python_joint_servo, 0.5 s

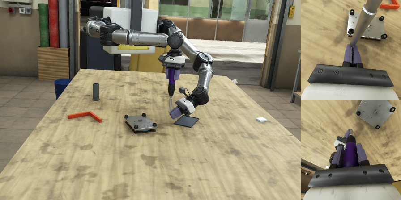R joints 90 7 -89 65 -93 92 -72, 621 5 276, 3 -3 -100, -77 -64 -1, 32. L joints 63 20 -86 55 -45 51 -88, 621 27 79, -3 -85 -53, -100 3 0, 2. Torso joints 345. Base. Camera 1943 -690 633, -87 39 -31, 39 92 6
right.servo_j([1.572, 0.122, -1.553, 1.131, -1.619, 1.599, -1.264])
right.gripper.move(0.032)
left.servo_j([1.107, 0.352, -1.502, 0.966, -0.783, 0.884, -1.538])
left.gripper.move(0.002)
torso.move(0.345)
base.move(0.000, 0.000, 0.000)

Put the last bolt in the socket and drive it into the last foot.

right.servo_j([1.574, 0.123, -1.553, 1.136, -1.624, 1.595, -1.261])
right.gripper.move(0.000)
left.servo_j([1.107, 0.352, -1.502, 0.965, -0.784, 0.885, -1.539])
left.gripper.move(0.003)
